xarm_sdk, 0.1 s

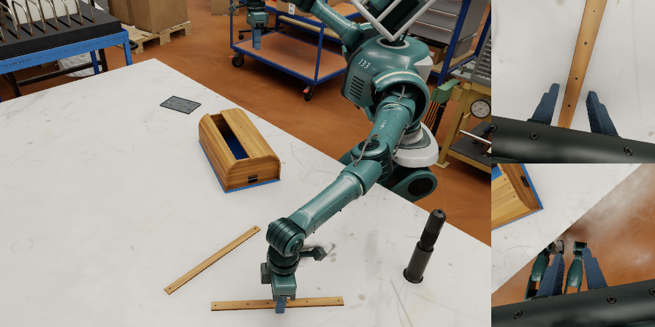R 468 -182 1041, -4 16 -99, 26 -95 -17, 27. L 387 724 782, 0 0 -100, -10 99 0, 40. Base. Camera 451 1278 1586, 3 -80 -60, -100 -4 1
right.set_servo_cartesian([467.8, -181.9, 1040.9, -170.4, 0.0, 15.6])
right.set_gripper_position(210)
left.set_servo_cartesian([387.3, 724.4, 781.9, -179.9, -0.1, -174.3])
left.set_gripper_position(310)
base.move(0.0, 0.0, 0.0)

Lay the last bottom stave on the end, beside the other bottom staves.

right.set_servo_cartesian([467.8, -182.0, 1040.8, -170.5, 0.0, 15.5])
left.set_servo_cartesian([387.3, 724.3, 776.9, -180.0, -0.1, -174.3])
base.move(0.0, 0.2, 0.0)
